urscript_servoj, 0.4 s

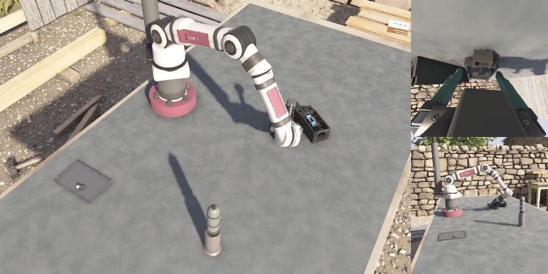R joints 55 68 76 17 94 11, 353 -207 30, 31 75 -58, -89 45 11, 80. Camera -66 -1007 880, 13 67 -73, 98 -18 0
servoj([0.9537, 1.1786, 1.3227, 0.2937, 1.6391, 0.1885])
rq_move(0)

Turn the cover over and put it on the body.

rq_move(118)
